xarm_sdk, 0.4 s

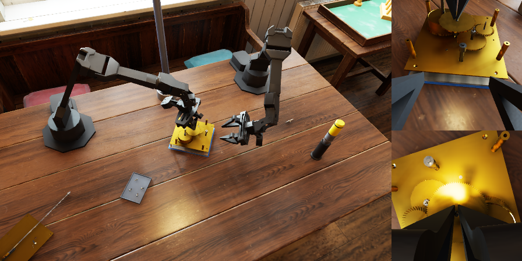R 288 3 80, 15 18 -97, 65 -76 -4, 3. L 359 112 80, -46 -66 -59, -82 57 0, 60. Camera 937 -359 1001, -54 31 -78, 42 91 7
right.set_servo_cartesian([288.2, 3.3, 79.7, -177.6, -13.7, 39.6])
right.set_gripper_position(35)
left.set_servo_cartesian([359.0, 111.7, 80.4, -179.9, -53.7, -124.8])
left.set_gripper_position(776)

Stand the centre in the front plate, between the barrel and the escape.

right.set_servo_cartesian([288.3, 3.1, 75.3, -177.7, -13.4, 39.6])
right.set_gripper_position(0)
left.set_gripper_position(773)
